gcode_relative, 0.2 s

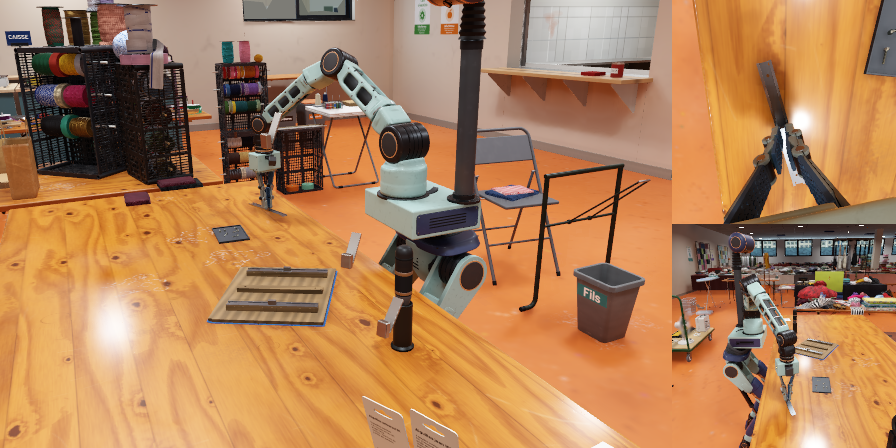R 268 -532 43, 0 -1 -100, 96 27 0, 7. Base. Camera 881 1400 620, -39 -86 -31, -91 42 -2

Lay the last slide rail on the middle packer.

G91 G1 X1.1 Y6.8 Z20.6 A0.0 B0.0 C-1.5 S0.0
